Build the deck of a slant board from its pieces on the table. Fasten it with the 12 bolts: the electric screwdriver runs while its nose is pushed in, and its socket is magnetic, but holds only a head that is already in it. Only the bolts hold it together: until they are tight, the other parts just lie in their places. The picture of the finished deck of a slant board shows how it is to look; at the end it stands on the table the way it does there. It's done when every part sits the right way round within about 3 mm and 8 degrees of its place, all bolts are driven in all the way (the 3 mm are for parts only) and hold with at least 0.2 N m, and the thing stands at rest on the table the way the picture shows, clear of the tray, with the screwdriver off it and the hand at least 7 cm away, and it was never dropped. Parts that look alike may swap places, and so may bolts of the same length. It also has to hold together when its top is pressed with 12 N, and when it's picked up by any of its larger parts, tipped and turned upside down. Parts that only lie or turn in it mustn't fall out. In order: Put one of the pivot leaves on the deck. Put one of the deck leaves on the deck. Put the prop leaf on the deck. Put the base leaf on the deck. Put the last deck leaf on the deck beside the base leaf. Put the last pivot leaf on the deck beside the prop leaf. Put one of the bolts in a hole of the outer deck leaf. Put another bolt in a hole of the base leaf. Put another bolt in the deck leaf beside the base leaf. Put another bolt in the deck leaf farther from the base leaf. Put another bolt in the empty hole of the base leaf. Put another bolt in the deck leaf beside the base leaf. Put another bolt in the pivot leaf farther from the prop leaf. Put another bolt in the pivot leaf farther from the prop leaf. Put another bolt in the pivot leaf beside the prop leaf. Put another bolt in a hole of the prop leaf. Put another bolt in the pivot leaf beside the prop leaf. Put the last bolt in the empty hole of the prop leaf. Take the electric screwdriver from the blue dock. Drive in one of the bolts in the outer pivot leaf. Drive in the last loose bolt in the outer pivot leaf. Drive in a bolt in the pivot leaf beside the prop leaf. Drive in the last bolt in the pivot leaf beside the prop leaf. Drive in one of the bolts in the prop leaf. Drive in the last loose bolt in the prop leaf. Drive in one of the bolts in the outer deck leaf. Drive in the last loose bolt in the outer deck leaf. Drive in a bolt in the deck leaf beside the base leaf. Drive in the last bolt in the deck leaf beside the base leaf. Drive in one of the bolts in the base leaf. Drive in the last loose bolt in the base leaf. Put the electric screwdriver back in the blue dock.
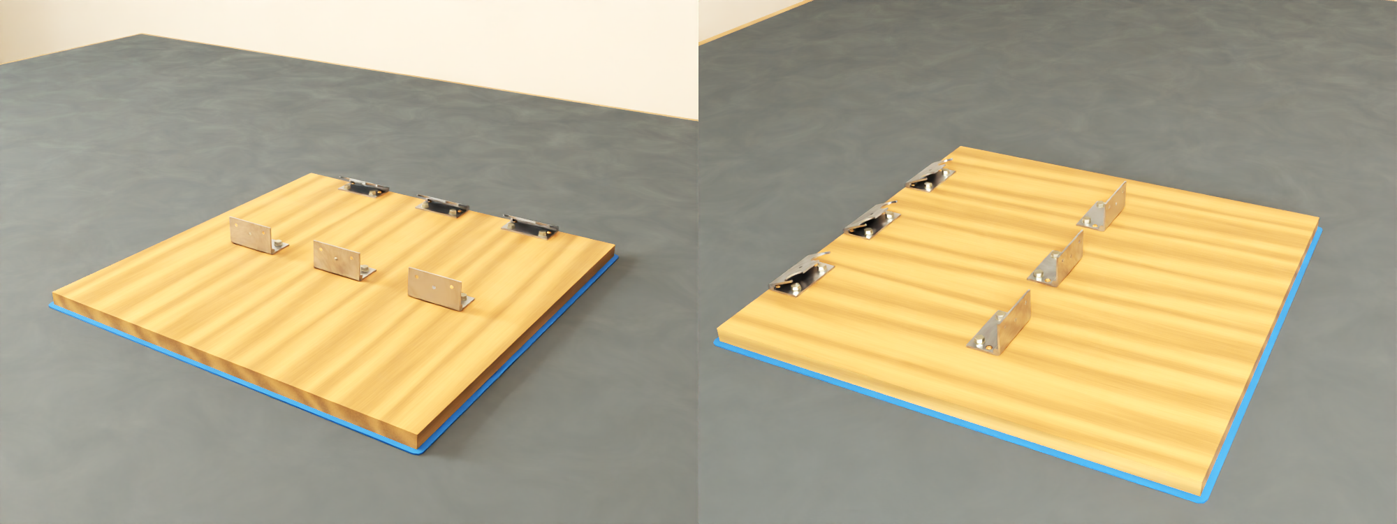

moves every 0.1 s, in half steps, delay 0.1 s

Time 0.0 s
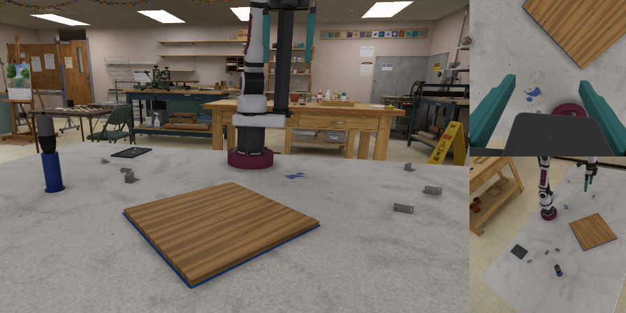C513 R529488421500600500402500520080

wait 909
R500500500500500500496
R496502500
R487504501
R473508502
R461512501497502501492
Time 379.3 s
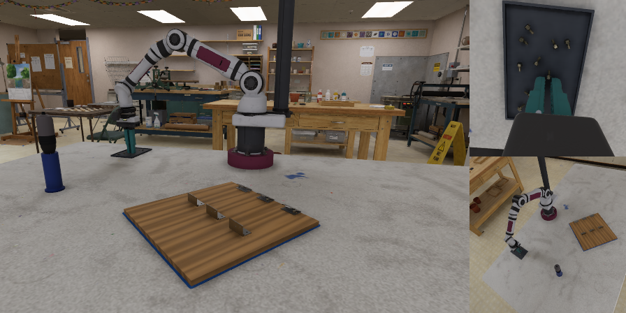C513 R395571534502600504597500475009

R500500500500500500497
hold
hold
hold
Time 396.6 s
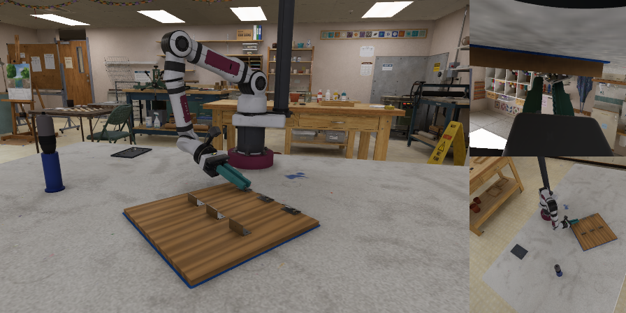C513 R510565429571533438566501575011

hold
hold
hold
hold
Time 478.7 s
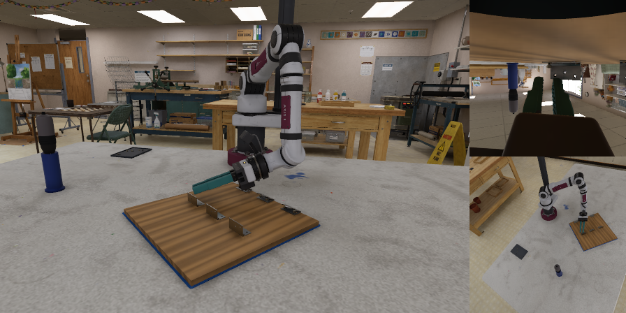C513 R475561415407533485512489401011

R468486519475528494500
R464488524469536491500
R457486530464542493500
R453486534459546494500
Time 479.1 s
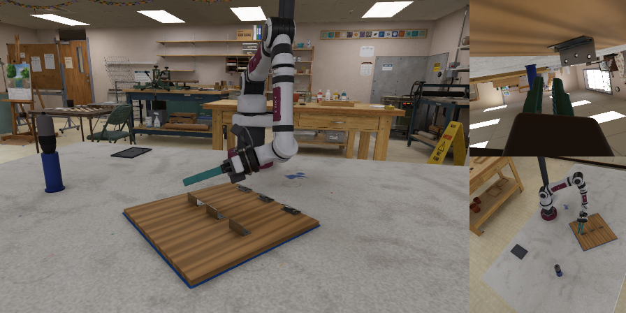C513 R468558419407536500488469406011

R453486534457548495500
R455488535458550495500
R457488536458550497500
R459488535459550500500
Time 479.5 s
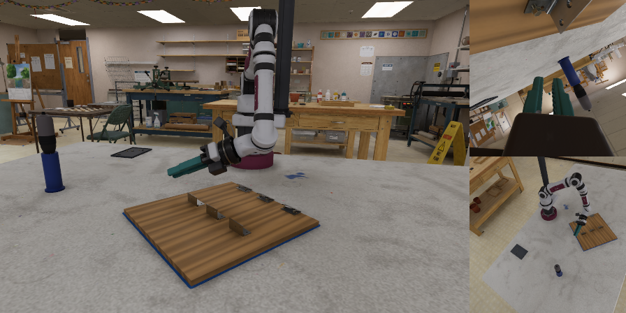C513 R459556426411542519459446427011

R459488535460552503500
R461490536460552503500
R461492536461550505500
R460494537463552506500
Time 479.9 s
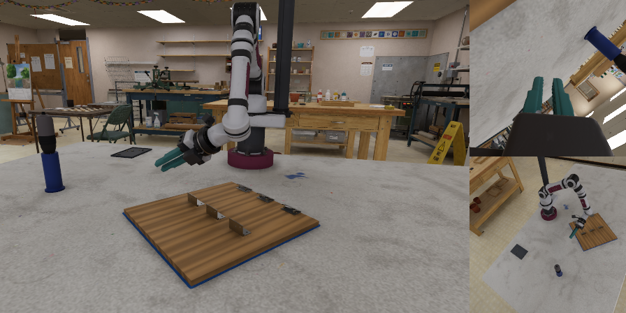C513 R449553435424552539437427474011

R462494538463552506500
R465494537464552509500
R464494535465554511500
R463496536465554511500
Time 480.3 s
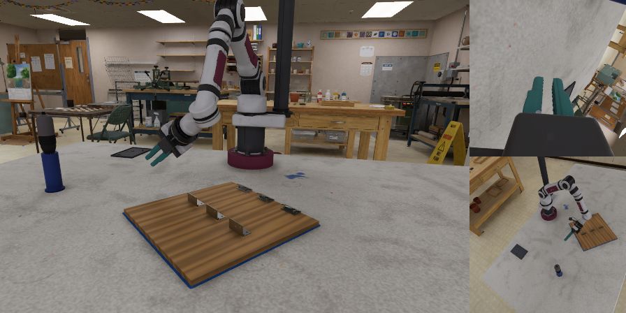C513 R441552443439561550441422521011

R462498538467554512500
R464498539469554511500
R464498539470556514500
R464498539470556514500
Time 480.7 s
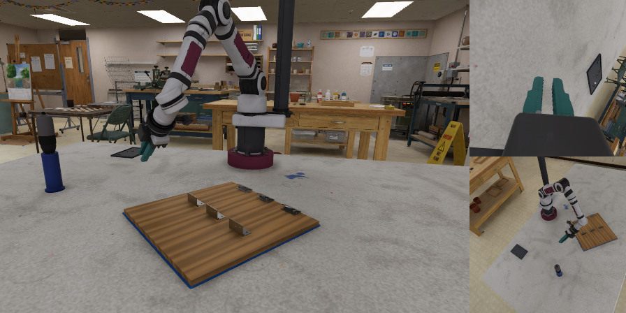C513 R433552452456570556465429561011

R464498539472556514500
R464500539474556515500
R464500539474556515500
R463500541476558516500
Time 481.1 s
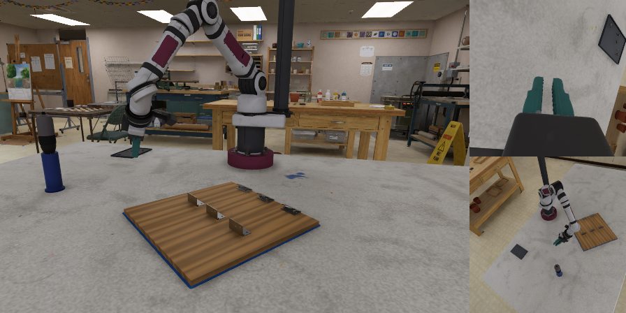C513 R425552461473578556504443582011

R462502543478558517500
R462504545478558517500
R462504545478558517500
R463506545480558517500
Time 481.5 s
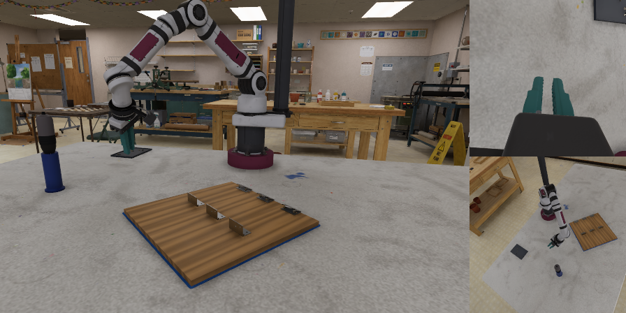C513 R416552470488585550548461578011

R463506545482560516500
R464506548482560516500
R464508550482560516500
R464508550483560515500
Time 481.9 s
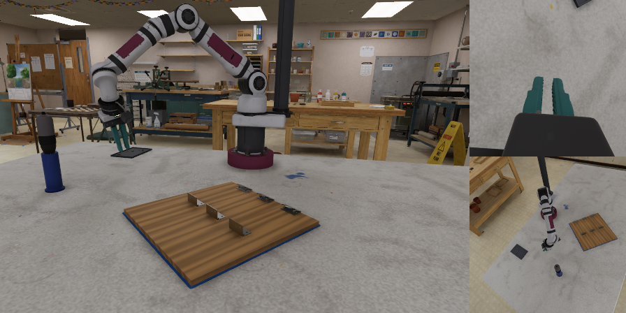C513 R408554481498591541583478552011

R463510552485560515500
R464512554485560515500
R465512557485560515500
R466510559487560514500
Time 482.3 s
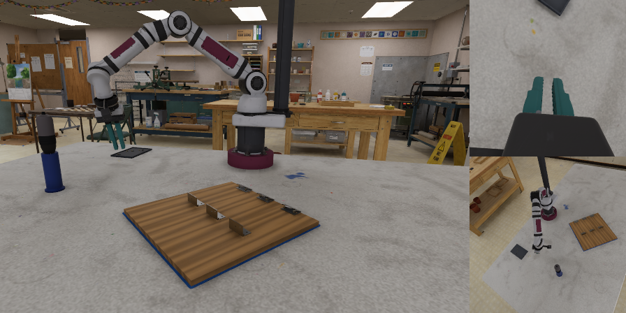C513 R401556491504595530598491516011

R468512560487562514500
R467514562486562513500
R468514565486562512500
R469516567488562512500
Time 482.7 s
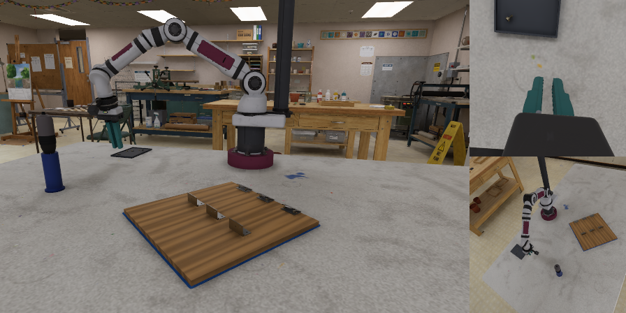C513 R393559506506599515593500463011

R470516566488560512500
R474514561489554511500
R481512555492546509500
R485512546493538506500
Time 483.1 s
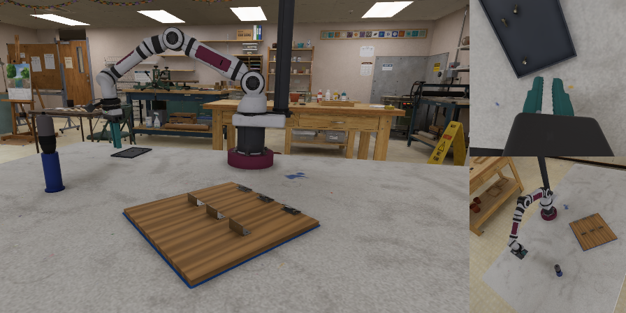C513 R388562520503600504569501427011

R489514532496526505500
R493518521498516504500
R497518512499508502500
R499518502
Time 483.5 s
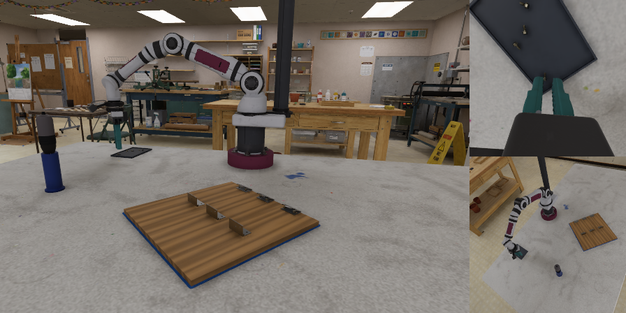C513 R386565526501600500555500416011

R498514499
R498510499
hold
hold
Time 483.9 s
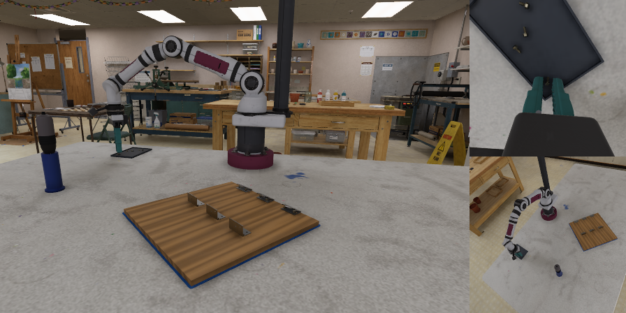C513 R385568527500600500554500416011

hold
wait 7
R500502500
R500504500
R500504500
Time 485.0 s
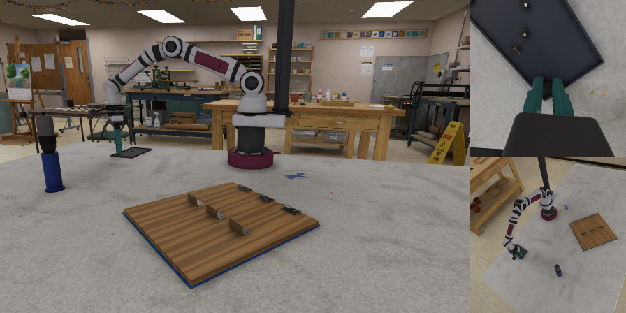C513 R385569527500600500554500416011

R500504500
R500506500
R500510500
R500508500
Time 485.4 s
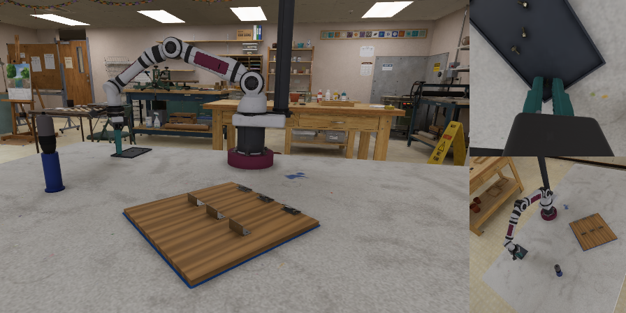C513 R386570527500600500554500416011

R500504500
R500502500
hold
R500500500499502502497
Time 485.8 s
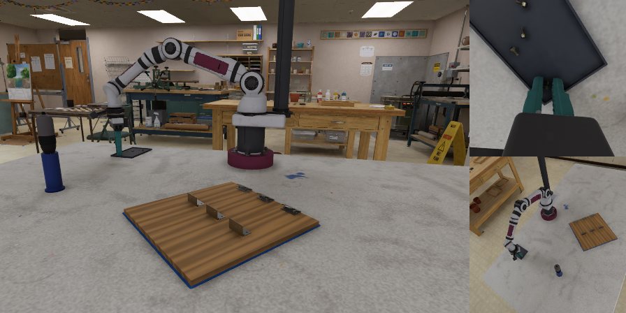C513 R386571527500600500554500416011

hold
R500500500500500500508
R500500500500498500497
hold
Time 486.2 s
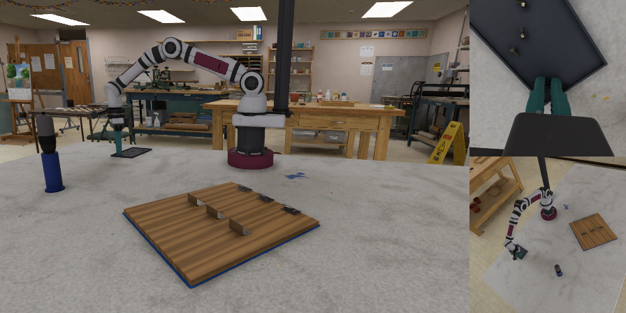C513 R386571527500600500554500416007

hold
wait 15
R500498500
R502494501
R507494505501502498500
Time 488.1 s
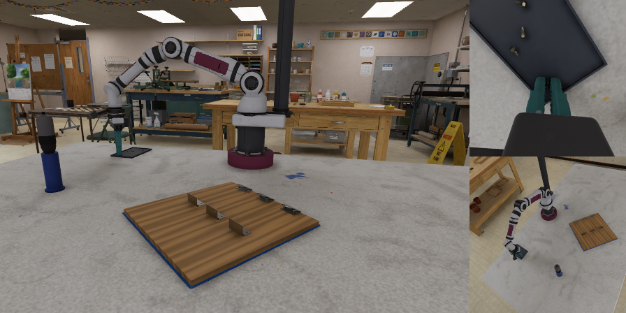C513 R386570527499600500554500416006

R512496507
R514500508
R510504507
hold
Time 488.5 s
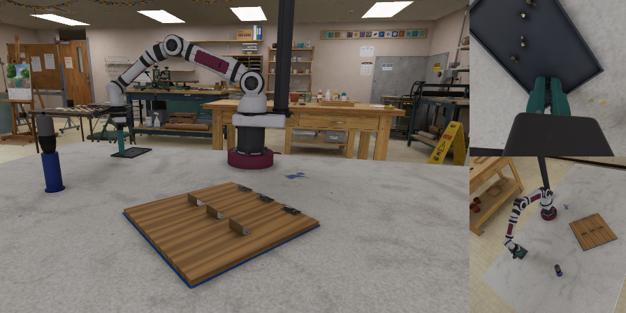C513 R388570528500600500553500415006

R502502501
R500502500
hold
hold
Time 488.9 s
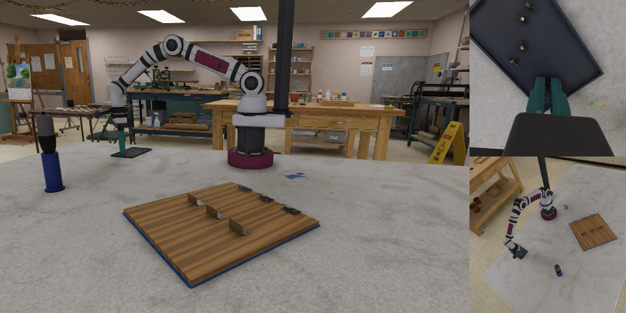C513 R388571528500600500553500415006

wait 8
R500502500
hold
hold
hold
hold
hold
R500500500500500500505
hold
hold
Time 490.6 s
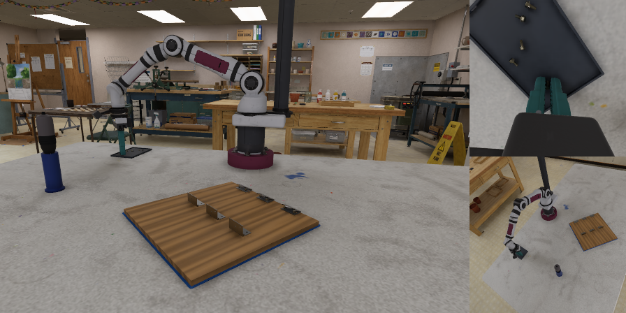C513 R388571528500600500553500415006

hold
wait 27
R500498500
R500496500
R496492498501500498500
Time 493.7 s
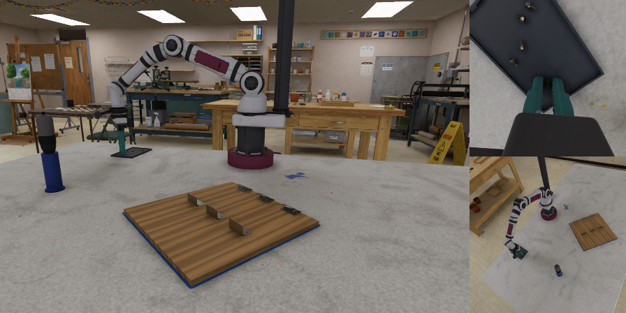C513 R388571528500600500553500415011

R493490497502498496500
R490492493504498495500
R487494490504498495500
R491500492504498495500
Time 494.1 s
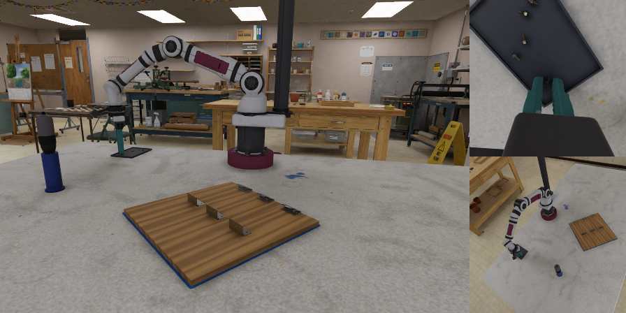C513 R386569527503600502554500416011

R494506498
R498508499
R500506500
hold
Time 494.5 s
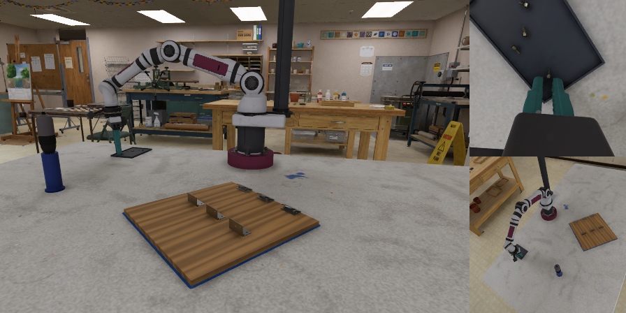C513 R385570527505600504554500416011

hold
hold
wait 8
R500502500502500496500
R500506500504500495500
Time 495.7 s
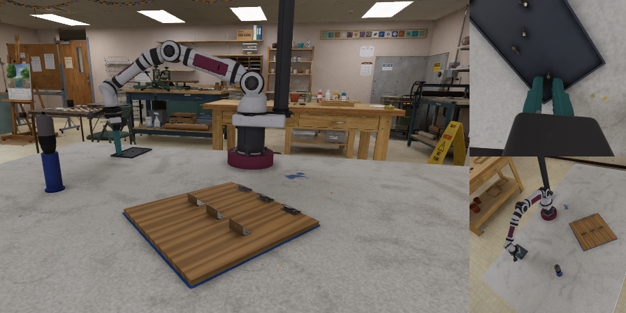C513 R385570527506600504554500416011

hold
hold
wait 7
R500500500500500500497
hold
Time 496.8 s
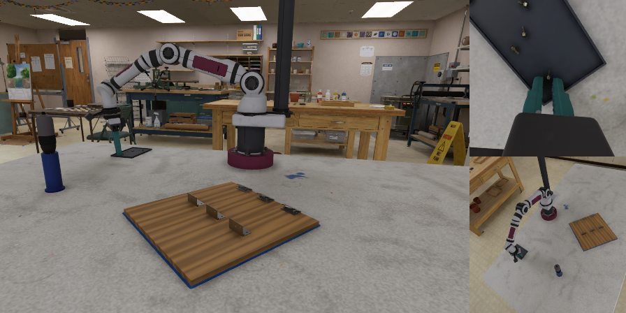C513 R386571527507600505554501416011

R500500500500500500508
R500500500500500500497
hold
R500500500500500500497
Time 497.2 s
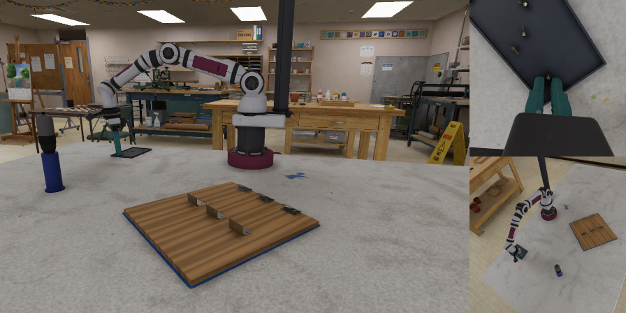C513 R385571527507600505554501416005

hold
hold
hold
R500500500500500500508
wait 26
R500494500
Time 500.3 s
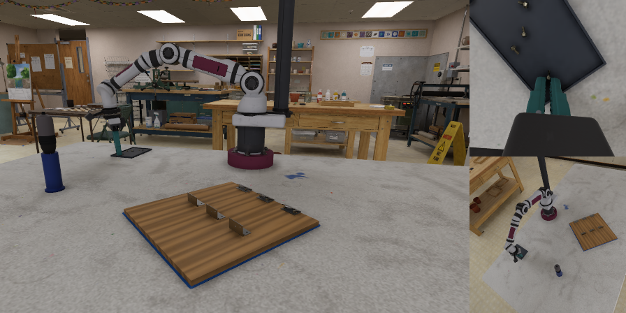C513 R386571527507600505554501416005

R500488500
R501482498500498500500
R502476494501494498500
R504478486503488497500
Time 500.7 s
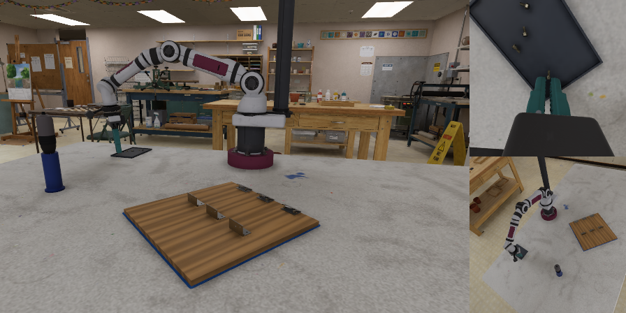C513 R386567526507600506556501417005

R506484475504480495500
R511488463507468494500
R515486454510458491500
R519484445511450489500
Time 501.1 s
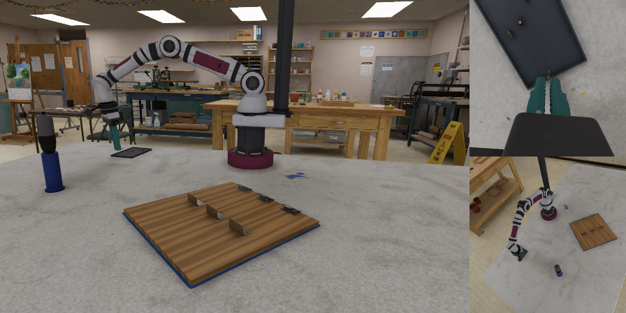C513 R387564520508599512571502429005

R525484437514444488500
R528484434514440487500
R530484434515438485500
R531486437515440485500
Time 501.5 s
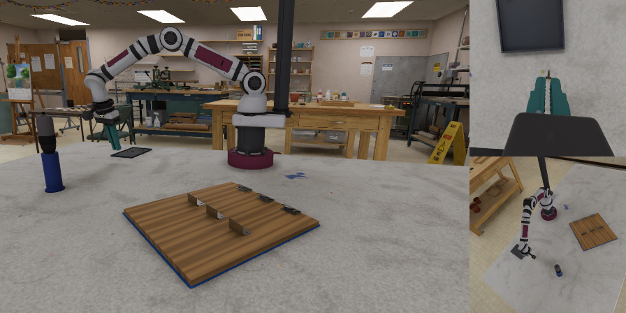C513 R394560504508596528596500472005

R532486440515440485500
R533488442516440483500
R532488444516440483500
R532488446516440483500
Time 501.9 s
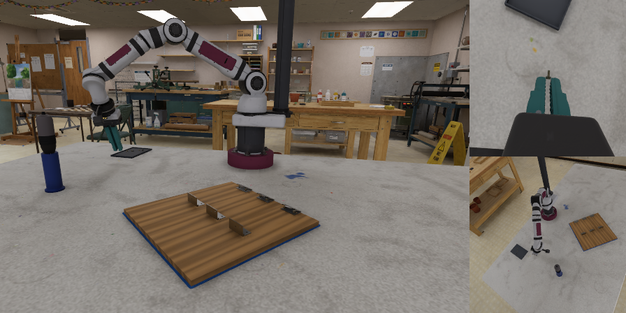C513 R401557491502590543598489518005

R531488448518442484500
R533490449519442482500
R534490451519442482500
R536492452520442483500
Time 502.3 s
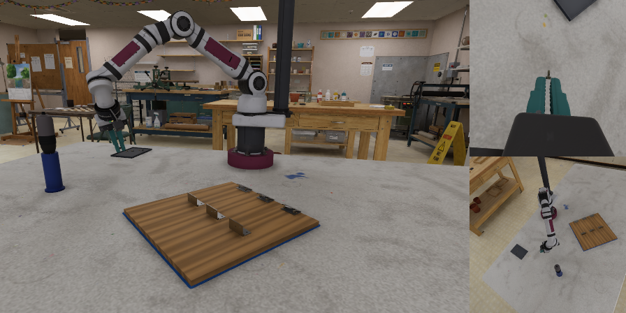C513 R407555480491584554578472556005

R536492452522442483500
R536492452523444482500
R537494455523444482500
R536494457525444482500
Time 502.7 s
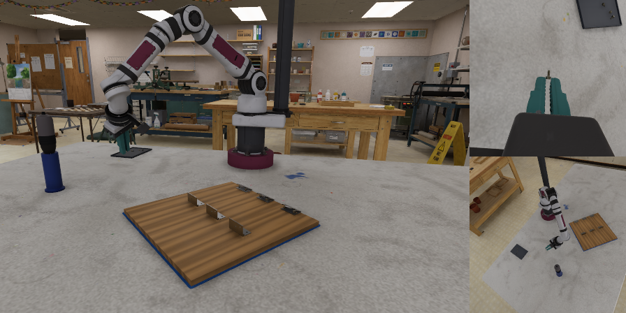C513 R415553469476576561543452577005

R533494458527444483500
R533494458527446483500
R535496458529446484500
R535498458530446485500
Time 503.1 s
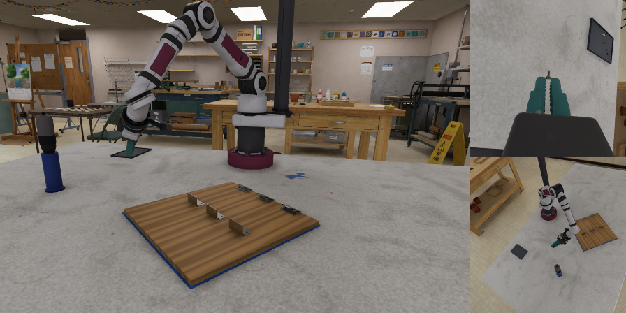C513 R423552460458567562502433574005

R534498460530446485500
R536498461532446485500
R536498461532446485500
R535500463533448488500
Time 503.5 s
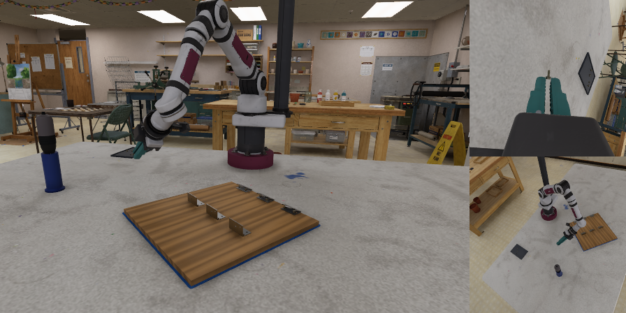C513 R431551451440558555467419549005

R533500462535448489500
R535500463537448490500
R535502463536448491500
R535502463538450492500
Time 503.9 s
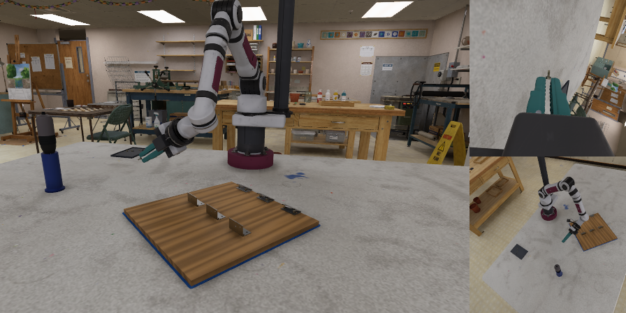C513 R438551443424549542449414508005

R535504463538450492500
R538504462539450495500
R540504463540450497500
R541506461540450497500
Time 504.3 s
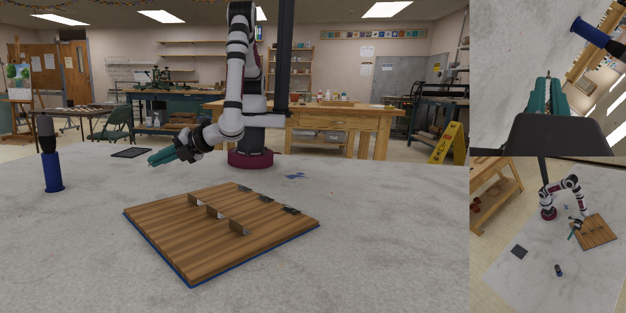C513 R447552434413542525452421462005

R541506461540450497500
R542506462541450500500
R544508462542452505500
R544508462541452506500
